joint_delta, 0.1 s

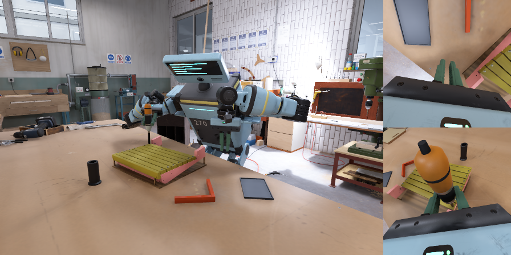R joints 97 41 -46 139 -133 87 47, 505 -107 936, 72 42 -55, 51 -86 0, 34. L joints 133 61 -83 108 -83 102 68, 498 327 885, 1 0 -100, 34 -94 0, 11. Torso joints 262. Base. Camera 1240 719 1153, -78 -59 -22, -60 80 0

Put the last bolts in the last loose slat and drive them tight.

R498498497497499500500466 L500500500499500500500500
